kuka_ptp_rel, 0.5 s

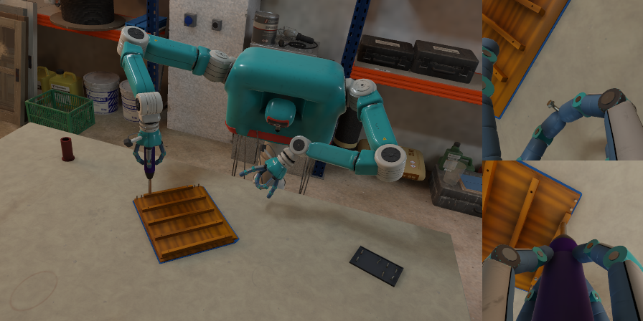R joints 92 85 -100 111 -81 68 20, 419 -387 160, 1 1 -100, -94 -34 -1, 29, tips 0 -20 122, 21 0 122, 0 22 122, -21 0 122. L joints 67 35 -87 129 -148 56 -37, 318 -28 87, 27 -60 -76, -91 -41 0, 0, tips 0 5 111, 76 0 122, 0 -6 111, -75 0 122. Torso joints 421. Base. Camera 1486 69 915, -84 -12 -53, -21 97 12

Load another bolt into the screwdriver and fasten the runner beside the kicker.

R: GRIP(14.1)
